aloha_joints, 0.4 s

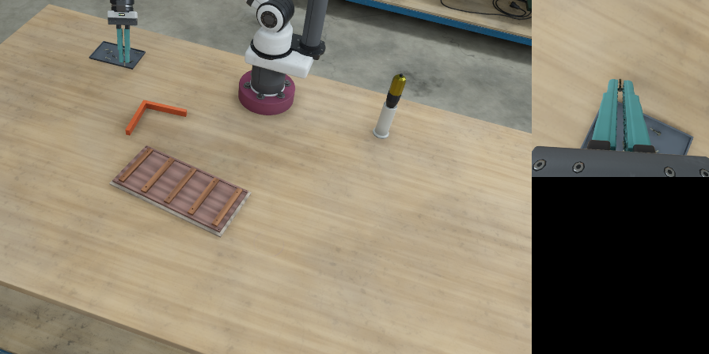R joints 97 57 77 9 77 21, 60 -439 807, 49 19 -85, 39 -92 1, 6. Camera 1196 291 1781, -65 -14 -75, -31 95 9
[1.692, 0.997, 1.342, 0.152, 1.345, 0.362, 0.08]

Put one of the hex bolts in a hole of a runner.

[1.401, 0.772, 1.643, 0.086, 1.105, 0.441, 0.00]
